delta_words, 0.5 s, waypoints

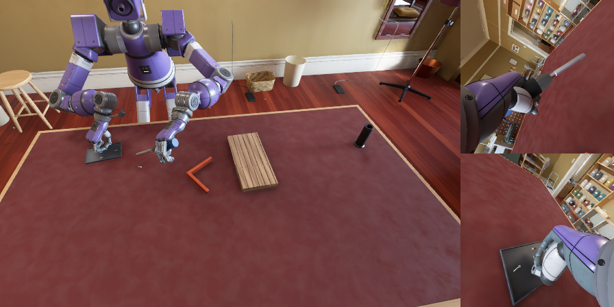R -550 768 737, 1 100 0, -51 1 -86, 0, tips 18 41 105, 19 54 107, 7 46 63, -11 43 56. L -212 646 579, 10 85 -51, 65 33 68, 0, tips 19 -65 114, 21 -73 125, 5 -44 121, -12 -63 120. Base. Camera 789, 1 73 68, 100 -2 0

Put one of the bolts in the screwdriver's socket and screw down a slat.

R right 21 up 14 near 13 tipnear 1 ccw 2 tipright 5t501504498i501495498m500499501r500500500 L up 1 ccw 1t502484489i499505500m500503499r500500500 B500500500
